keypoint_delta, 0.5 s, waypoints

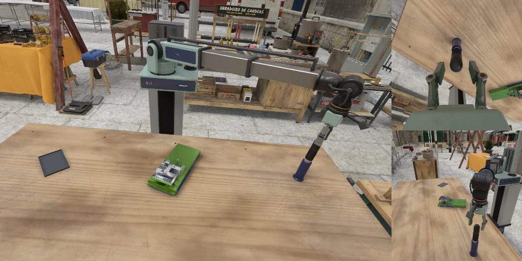R 549 450 640, 0 100 0, -73 -1 -68, 53. Base. Camera 686, 4 57 82, 100 -8 0

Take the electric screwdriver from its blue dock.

R498570503 B500501500
